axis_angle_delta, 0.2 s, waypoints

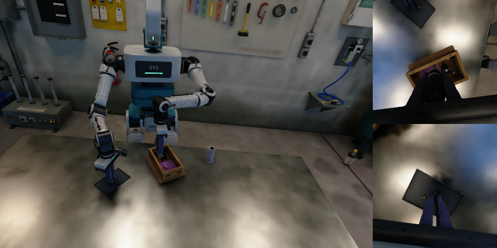R 568 -232 19, 0 0 -100, 90 -44 0, 8. L 508 11 150, 0 0 -100, -100 -3 0, 34. Base. Camera 1312 -71 855, -80 20 -56, 19 98 9

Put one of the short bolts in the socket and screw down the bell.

right position: 0.0 0.0 -0.3; gripper: 0.9
left position: 0.0 0.0 -0.6; rotation: -0.38 0.91 0.14 0.2; gripper: 2.4
base: 0.0 0.0 0.0
